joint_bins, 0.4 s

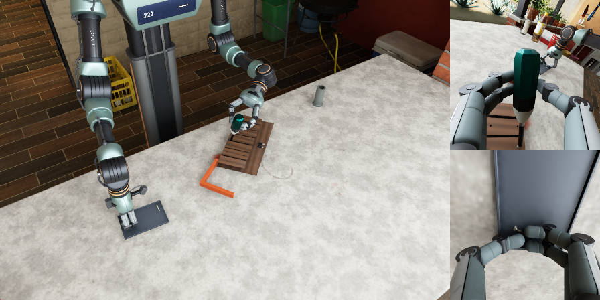R joints 26 18 55 13 -79 -11, 545 -418 3, 5 -7 -100, 100 2 5, 0, tips 0 -9 129, 12 8 130, -12 8 131. L joints -4 2 99 73 -65 32, 500 50 181, 45 -85 -27, -80 -52 32, 27, tips 0 23 145, 12 -21 147, -12 -22 146. Torso joints 781. Base. Camera 1252 -496 964, -59 39 -70, 55 84 0

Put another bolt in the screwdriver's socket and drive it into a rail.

128 128 128 128 128 128 0 128 130 127 128 126 127 128 126 127 128 128 128 128 128 128 24 128 128 128 128 128 128 128 128 128 128 128 128 128
